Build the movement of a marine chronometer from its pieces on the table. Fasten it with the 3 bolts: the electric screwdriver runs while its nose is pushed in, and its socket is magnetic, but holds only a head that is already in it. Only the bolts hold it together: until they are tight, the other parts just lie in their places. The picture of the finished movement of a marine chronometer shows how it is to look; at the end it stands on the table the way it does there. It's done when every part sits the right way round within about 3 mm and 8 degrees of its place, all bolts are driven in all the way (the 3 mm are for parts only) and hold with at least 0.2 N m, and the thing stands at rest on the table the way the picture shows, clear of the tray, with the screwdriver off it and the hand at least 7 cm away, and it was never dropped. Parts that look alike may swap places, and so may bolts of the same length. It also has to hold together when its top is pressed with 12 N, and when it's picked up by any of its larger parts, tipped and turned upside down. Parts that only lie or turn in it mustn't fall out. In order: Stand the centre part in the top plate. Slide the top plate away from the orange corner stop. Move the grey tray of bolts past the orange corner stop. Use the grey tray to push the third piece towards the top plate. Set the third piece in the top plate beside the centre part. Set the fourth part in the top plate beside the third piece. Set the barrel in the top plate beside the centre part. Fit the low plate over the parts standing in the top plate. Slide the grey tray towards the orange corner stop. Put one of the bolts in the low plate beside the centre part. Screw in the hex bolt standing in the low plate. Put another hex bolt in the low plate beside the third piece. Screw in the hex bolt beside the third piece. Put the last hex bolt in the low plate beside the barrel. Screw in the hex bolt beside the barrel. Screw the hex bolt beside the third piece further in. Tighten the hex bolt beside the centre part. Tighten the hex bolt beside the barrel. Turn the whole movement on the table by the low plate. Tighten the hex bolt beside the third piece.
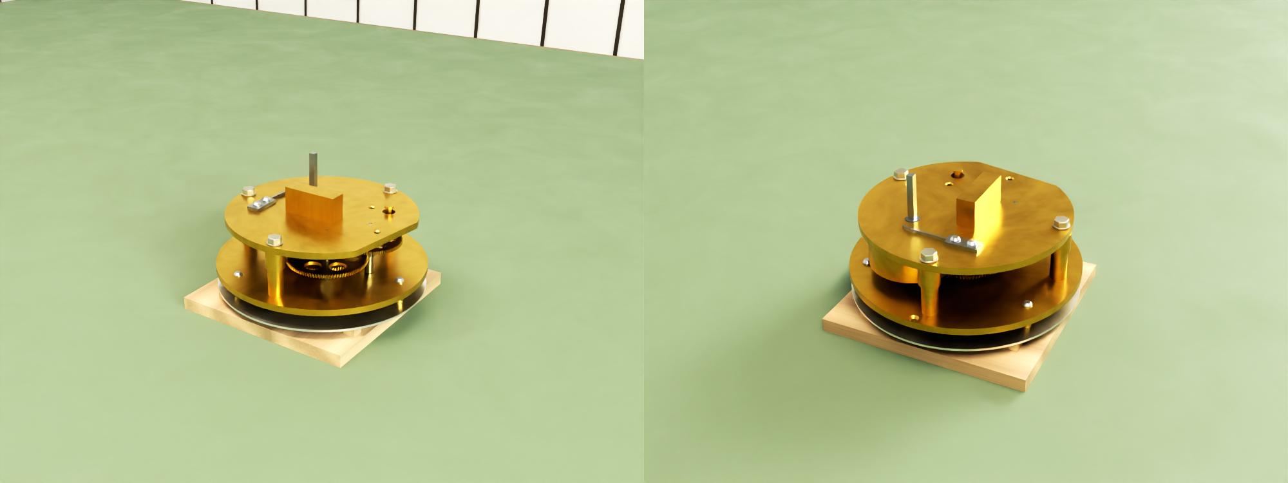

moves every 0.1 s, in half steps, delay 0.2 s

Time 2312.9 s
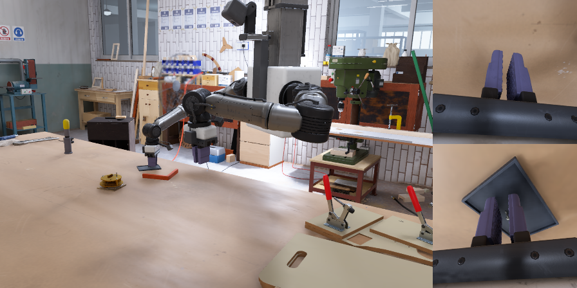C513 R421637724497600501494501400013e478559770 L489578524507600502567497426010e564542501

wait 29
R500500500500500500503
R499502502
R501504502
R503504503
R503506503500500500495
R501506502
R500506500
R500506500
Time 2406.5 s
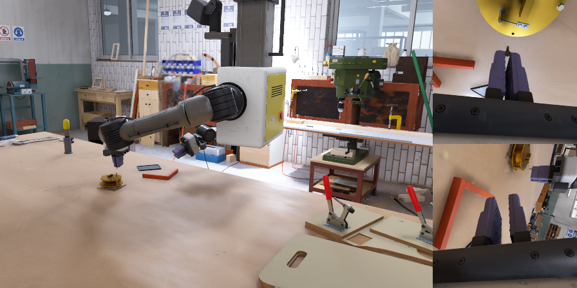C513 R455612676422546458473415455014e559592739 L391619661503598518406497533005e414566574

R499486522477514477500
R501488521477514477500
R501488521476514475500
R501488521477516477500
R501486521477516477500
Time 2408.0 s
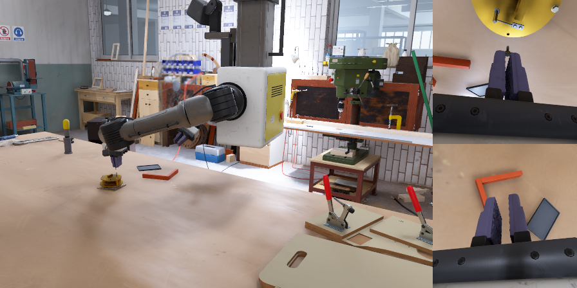C513 R456600691440564452420450534014e557582746 L390619661502598518405497530005e414566574

R500486519480518475500
R501486521483520475500
R502488522483520475500
R503488521482520474500
R503488521482520474500
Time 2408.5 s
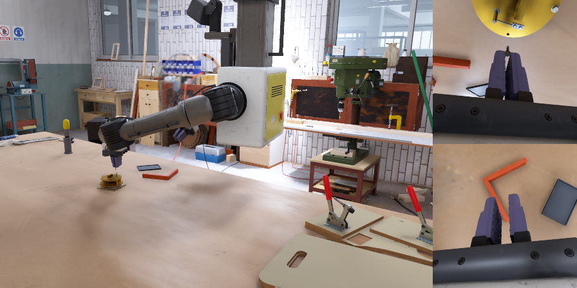C513 R456596696447568450420478555014e556579747 L390619661502598518405497530005e414566574

R502486522483520475500
R501486521483520475500
R502486520485522474500
R501488518485522474500
R501488518485520474500
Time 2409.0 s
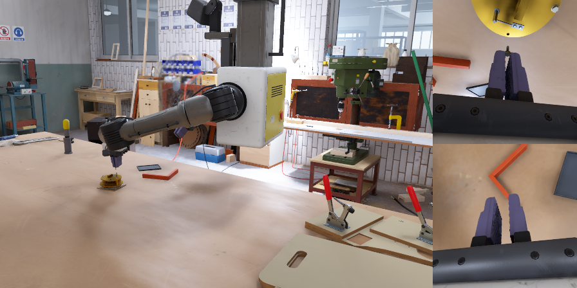C513 R456592702454572448430506571014e555576749 L390619661502598519405497530005e414566574

R500488519485520474500
R499486522485522474500
R499486522486522473500
R501484521486522473500
R501486521486522473500
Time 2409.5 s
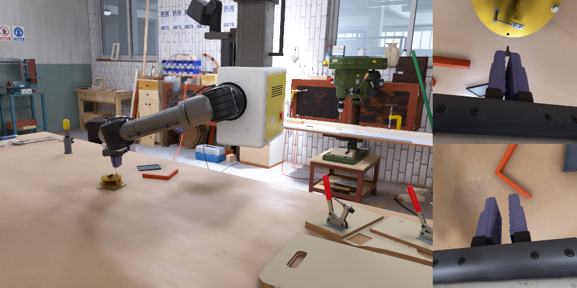C513 R455588707461574446450532580014e553573750 L390619661502598518405497530005e414566574

R501486521486524473500
R501486521489524474500
R501486521489522474500
R501486521488522472500
R502488520488522472500
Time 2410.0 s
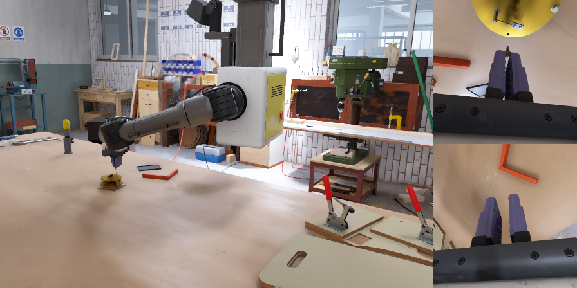C513 R455584712467576444475550583014e550570751 L390619661502598518405497530005e414566574

R502488520489524474500
R502488520491524473500
R501488521491524473500
R500488519491524473500
R500486519492524475500
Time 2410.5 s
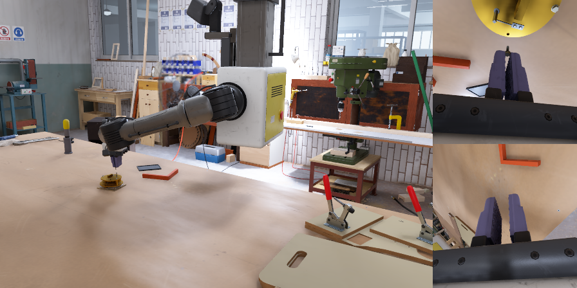C513 R455580719475578442509561578014e547568752 L390619661502598518405497530005e414566574

R501486521493522474500
R501486521492524472500
R501486521493524474500
R501488518494520478500
R499490514494516483500
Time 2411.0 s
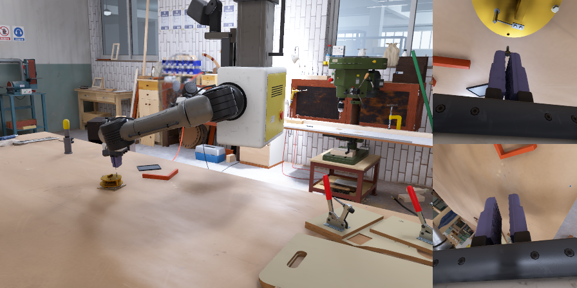C513 R454577724481579441538561569014e544565753 L390619661502598518405497530005e414566574

R500494507498508489500
hold
R500500500500500500500
hold
hold
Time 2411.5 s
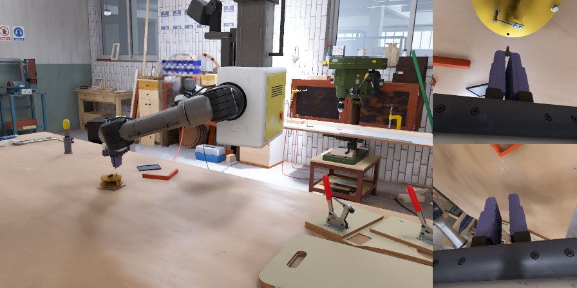C513 R454575728485579440557556560014e542563753 L389619661502598518405497530005e414566574

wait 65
L500508500497500499500
L500518500493500500500
L501520502493500500500
L501514502495500499500
L498510501
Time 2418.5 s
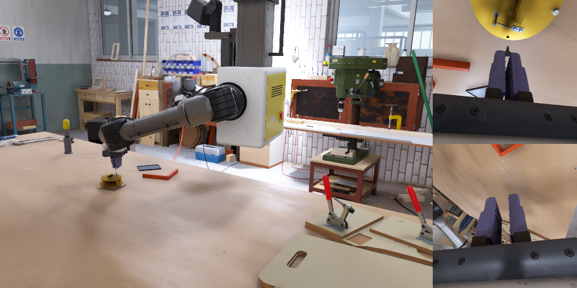C513 R454575728485579440556557560014e542563753 L389621661503599516405498530005e415567575

L497506499
L500506500
L500506500
L500504500
hold
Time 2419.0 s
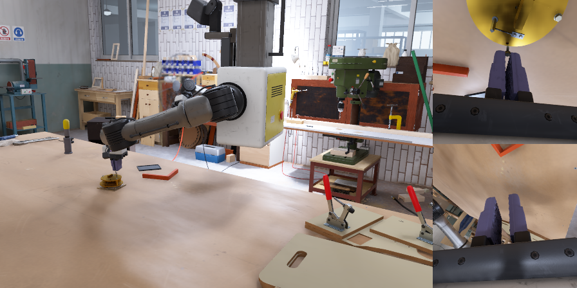C513 R454575728485579440556557560014e542563753 L389624661503599514405499530005e415567577

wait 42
L500502500
hold
hold
hold
L500502500
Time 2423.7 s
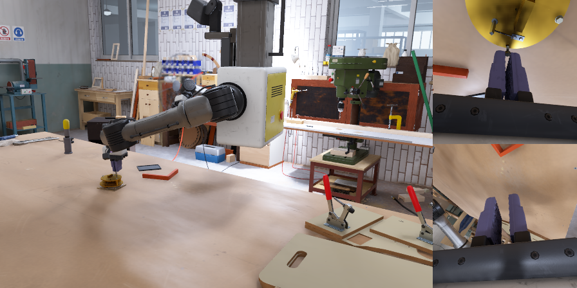C513 R454575728485579440556557560014e542563753 L389625661503599514405499530005e416568577

hold
L500504500
hold
L500504500
L500504500
L500504500
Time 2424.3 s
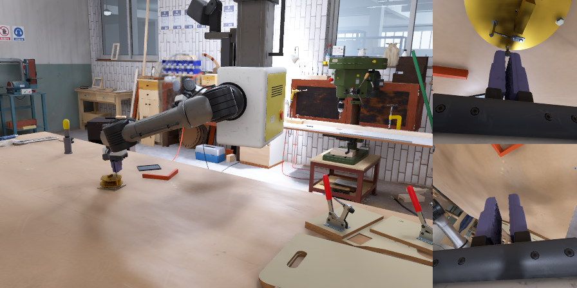C513 R454575728485579440556557560014e542563753 L389625661503599514405499530005e416568577

hold
L500502500
hold
hold
hold
hold
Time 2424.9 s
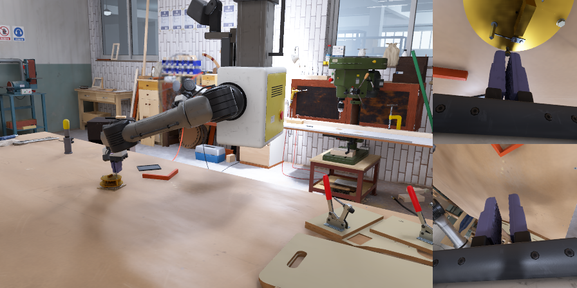C513 R454575728485579440556557560014e542563753 L389626662503599514405499530005e416569578

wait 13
L500502500
hold
L499504498
hold
L497502499
hold
hold
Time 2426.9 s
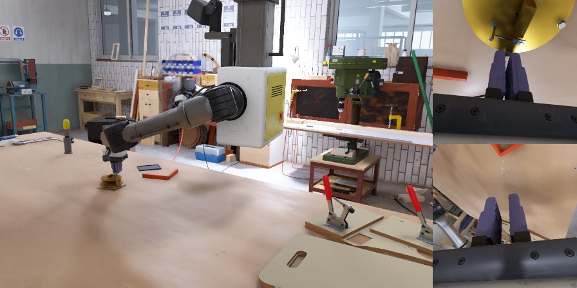C513 R454575728485579440556557560014e542563753 L389627661503599514405499530005e416569578

L499500498
L500500496
L502500496
L502500499
hold
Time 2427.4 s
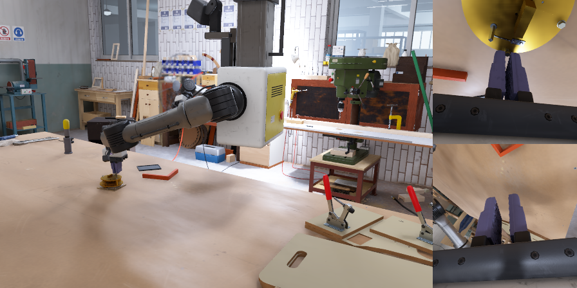C513 R454575728485579440556557560014e542563753 L389627661503599514405499530005e416569577

L499500503
hold
L498500501
hold
hold
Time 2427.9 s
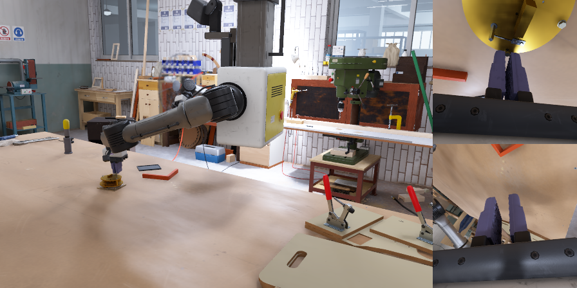C513 R454575728485579440556557560014e542563753 L389627661503599514405499530005e416569578

L500500500500500500514
L500500500500500500506
hold
hold
L500498500500500500497
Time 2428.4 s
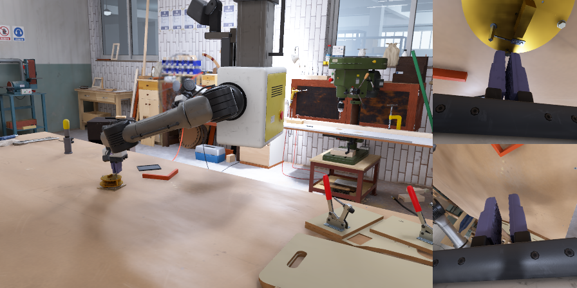C513 R454575728485579440556557560014e542563753 L389627661503599514405499530007e416569578

L499496498
L499494498
L500494500
hold
hold
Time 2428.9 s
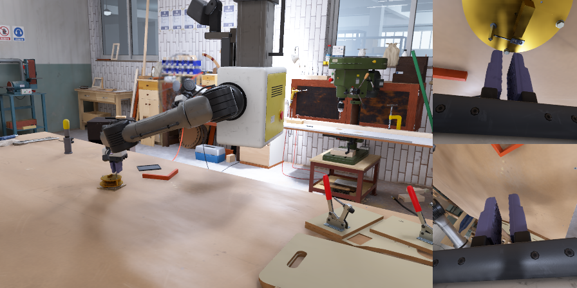C513 R454575728485579440556557560014e542563753 L389626661503599514405499530011e416569578

hold
hold
hold
L500498500500500500503
hold
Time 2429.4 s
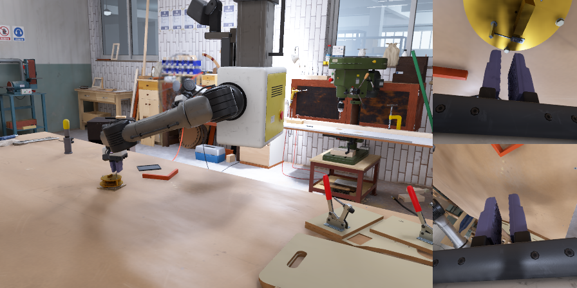C513 R454575728485579440556557560014e542563753 L389626661503599514405499530013e416568578

hold
L500500500500500500497
hold
hold
hold
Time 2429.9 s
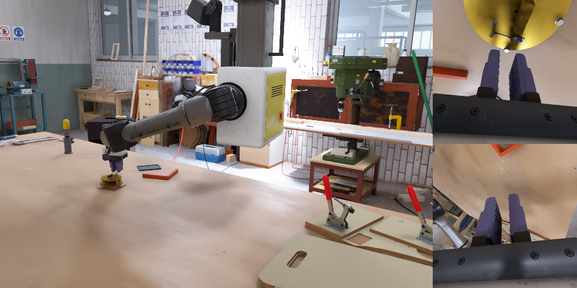C513 R454575728485579440556557560014e542563753 L389625661503599514405499530016e416568578

hold
hold
hold
hold
hold
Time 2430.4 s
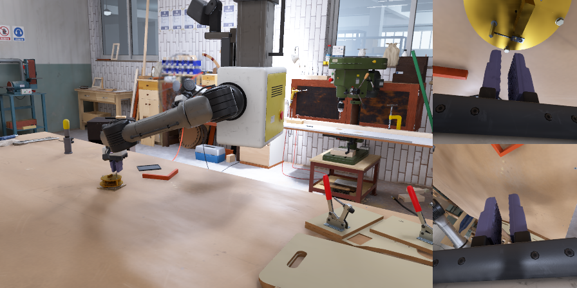C513 R454575728485579440556557560014e542563753 L389625661503599514405499530013e416568578

L500500500500500500503
hold
hold
hold
L500500500500500500497
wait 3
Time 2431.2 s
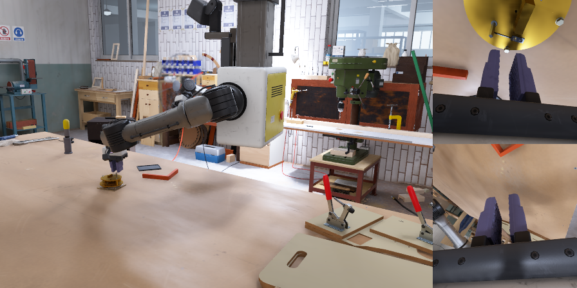C513 R454575728485579440556557560014e542563753 L389625661503599514405499530016e416568578

hold
hold
hold
L500500500500500500503
hold
hold
L500500500500500500497
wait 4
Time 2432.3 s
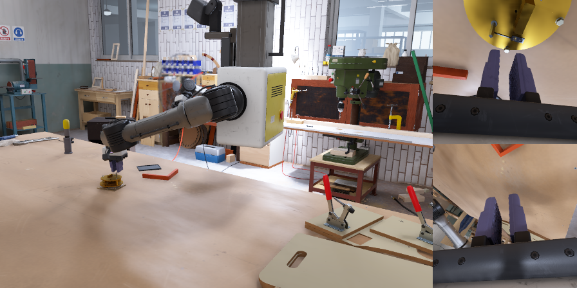C513 R454575728485579440556557560014e542563753 L389625661503599514405499530016e416568578

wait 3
L500500500500500500503
hold
hold
L500500500500500500497
hold
hold
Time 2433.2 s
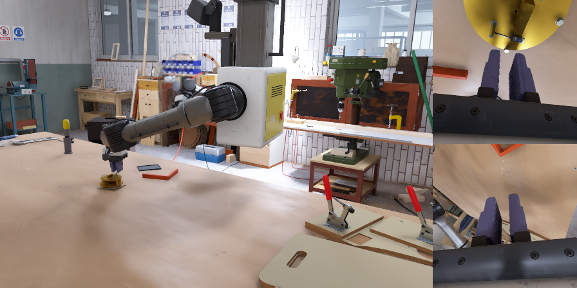C513 R454575728485579440556557560014e542563753 L389625661503599514405499530016e416568578

L500500500500500500497
hold
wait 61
L502502499498500501503
L502504499491500505500
L502504499486500508500
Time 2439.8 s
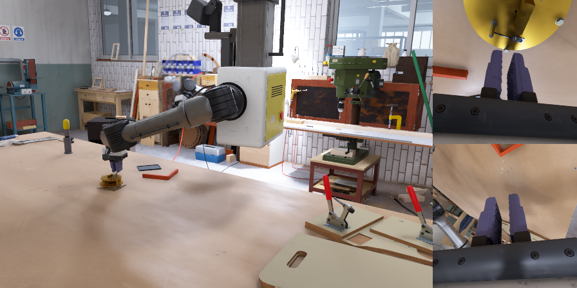C513 R454575728485579440556557560014e542563753 L389625661503599514405499530011e416568578

L501506502485500509500
L498506501486500508503
L500504500492500502495
hold
L499500498500500500500
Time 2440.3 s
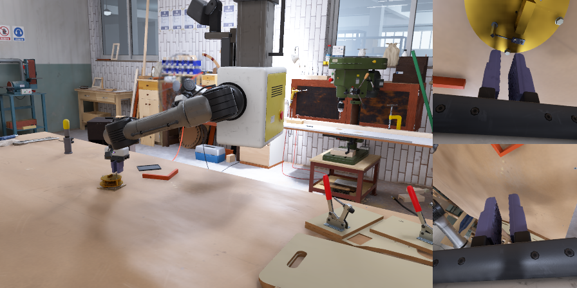C513 R454575728485579440556557560014e542563753 L389627661497600503405496530014e417567582

L500500500500500500505
hold
hold
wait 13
L500500500500496500500
L496498500500476500500
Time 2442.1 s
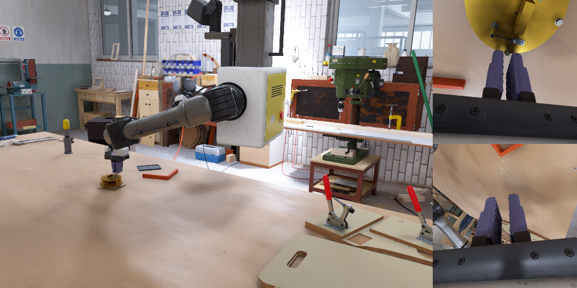C513 R454575728485579440556557560014e542563753 L389627661497600502405497530009e417567582

L494498501498452501500e500496504
L489500502498426501500
L487500501500406500500
L486500497500396500500
L490500495500394500500e501506497
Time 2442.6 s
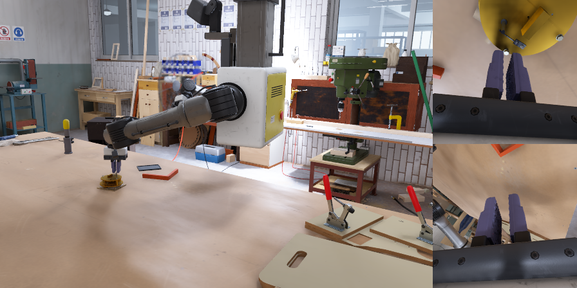C513 R454575728485579440556557560014e542563753 L387627661496600501400496498009e417567583

L490500492500394500500
L492498491500400500500
L495500491500420500500
L496502493500442500500
L497504495500470500500
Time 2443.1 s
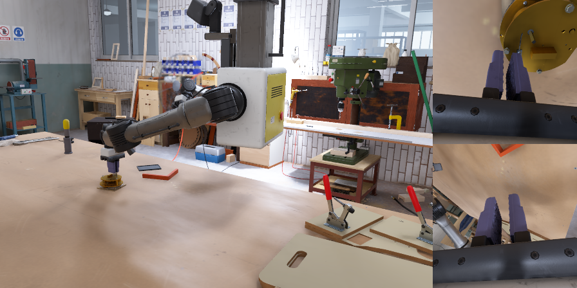C513 R454575728485579440556557560014e542564753 L384627657497600498444497417009e417569583

L499504498
L500504500
L500504500500500500500
hold
L500500500500500500497
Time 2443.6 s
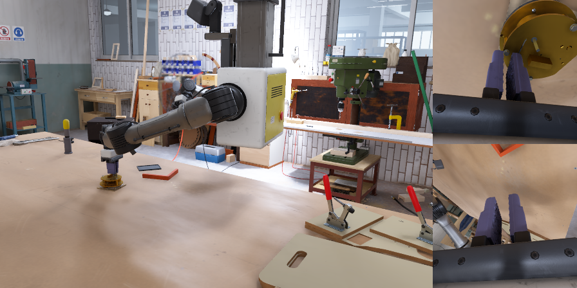C513 R454575728485579440556557560014e542564753 L384628655498600497468497405009e418571582

hold
hold
hold
hold
hold
L500500500500504500500
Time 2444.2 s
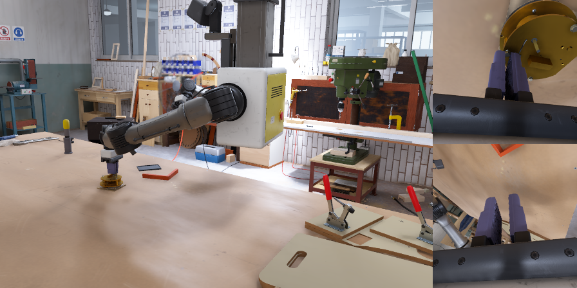C513 R454575728485579440556557560014e542564753 L384628655498600497468497405005e418571582

L501500502500524500500
L503500505500548500500e499488505
L505500509500576500500
L508500509500596500500
L510500508500606500500
L511500507500608500500
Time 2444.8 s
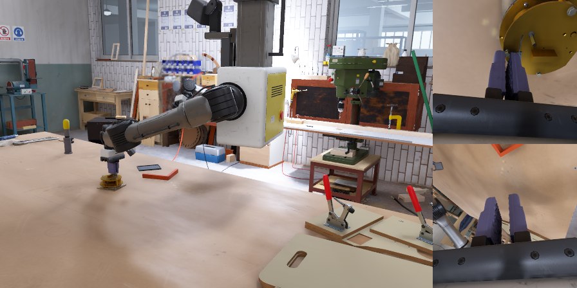C513 R454575728485579440556557560014e542563753 L384628657497600498438497421005e418569583

L512500504500608500500e495488499
L513500502500608500500
L513500499500606500500
L514500496500606500500
L512500493500606500500e493488488
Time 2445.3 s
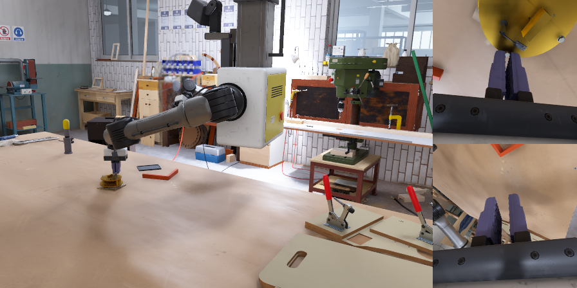C513 R454575728485579440556557560014e542564753 L387628661496600501400496498005e417567583

L511500491500608500500
L507500489500608500500
L506502487500608500500
L503500486500606500500e493488485
L501500486500606500500
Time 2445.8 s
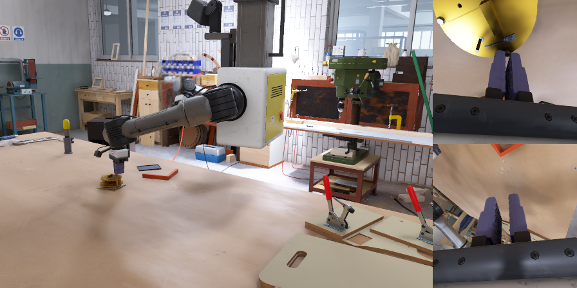C513 R454575728485579440556557560014e542564753 L394628660499600503451497587005e415565580

L499500487500606500500
L497500488500602500500
L495500491500584500500
L496498493500560500514e496488498
L498498497500532500505
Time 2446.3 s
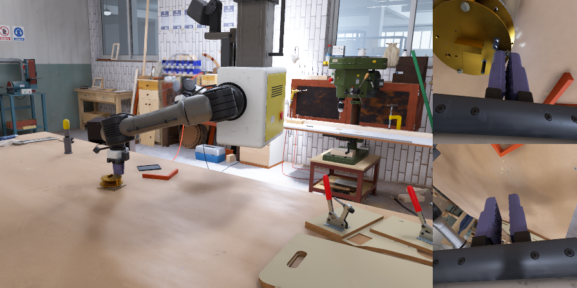C513 R454575728485579440556557560014e542563753 L396628655502600502544497590005e414563577

hold
L500502500
L496502498
L499498498
L500496500
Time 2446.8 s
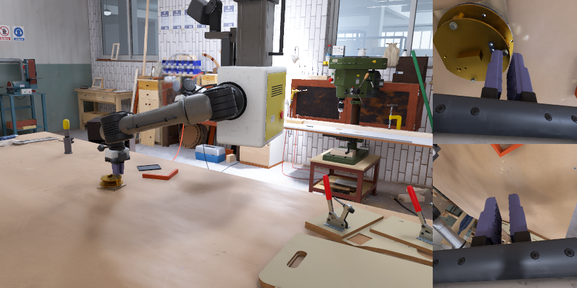C513 R454575728485579440556557560014e542563753 L395628653503600502567497574010e413561576

hold
hold
hold
hold
hold
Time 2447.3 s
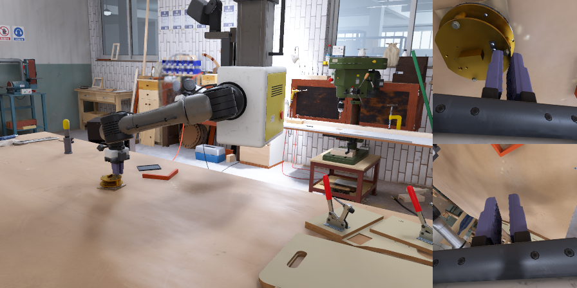C513 R454575728485579440556557560014e542563753 L395627653503600502567497574010e413561576

hold
hold
hold
hold
hold
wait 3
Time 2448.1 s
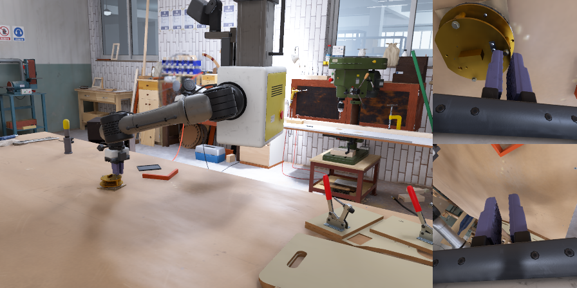C513 R454575728485579440556557560014e542563753 L395627653503600502567497574010e413561576

hold
hold
hold
hold
hold
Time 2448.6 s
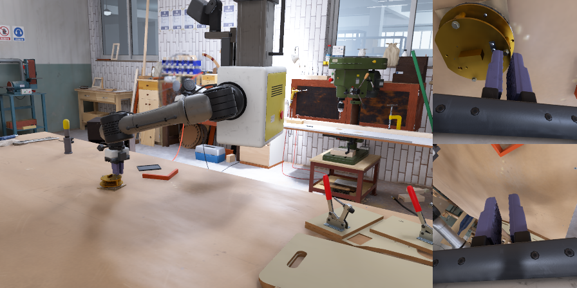C513 R454575728485579440556557560014e542563753 L395627653503600502567497574010e413561576

hold
hold
hold
hold
hold
hold
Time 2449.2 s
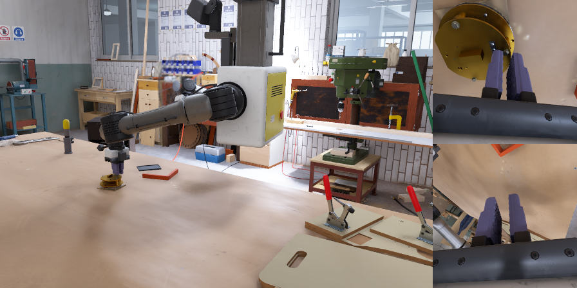C513 R454575728485579440556557560014e542563753 L395627653503600502567497574010e413561576

hold
hold
hold
hold
hold
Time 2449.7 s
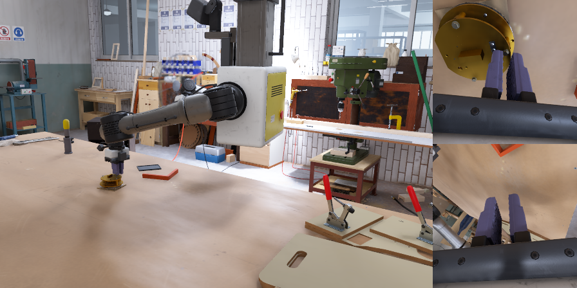C513 R454575728485579440556557560014e542563753 L395627653503600502567497574010e413561576

hold
hold
hold
hold
hold
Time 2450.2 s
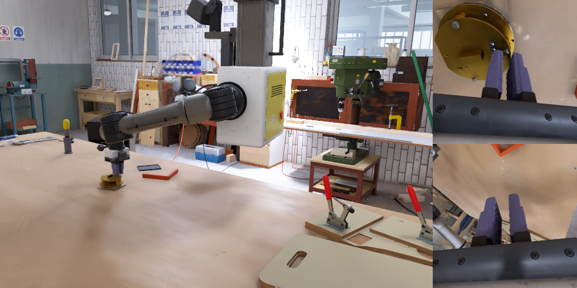C513 R454575728485579440556557560014e542563753 L395627653503600502567497574010e413561576

hold
hold
hold
hold
hold
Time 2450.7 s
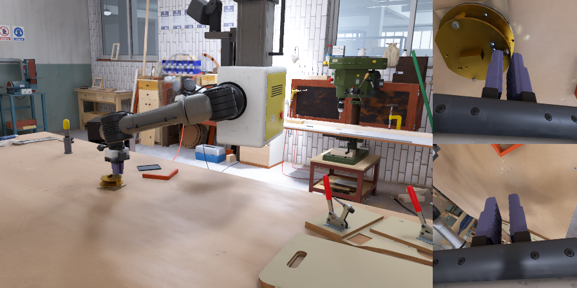C513 R454575728485579440556557560014e542563753 L395627653503600502567497574010e413561576

hold
hold
hold
hold
hold
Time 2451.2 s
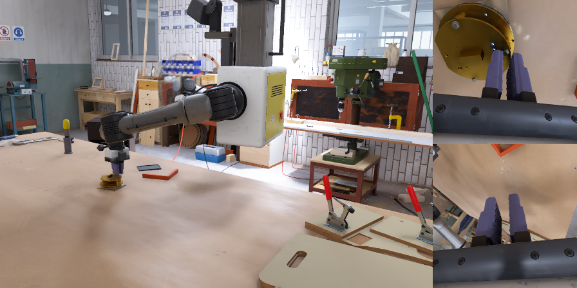C513 R454575728485579440556557560014e542563753 L395627653503600502567497574010e413561576

hold
hold
hold
hold
hold
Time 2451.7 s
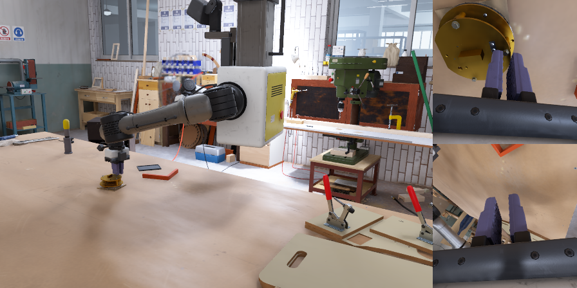C513 R454575728485579440556557560014e542563753 L395627653503600502567497574010e413561576

hold
hold
hold
hold
hold
